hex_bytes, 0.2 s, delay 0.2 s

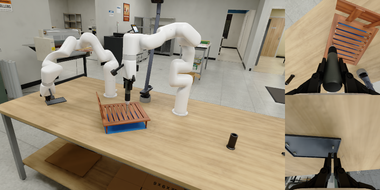R -725 596 1272, -25 93 26, -71 0 -70, 5. L -66 339 954, -3 100 -2, -57 0 82, 31. Camera 646, 2 38 92, 100 -5 0

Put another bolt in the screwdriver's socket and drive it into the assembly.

7FC80580B800800801E9E80080783580D7FC7F6FFF
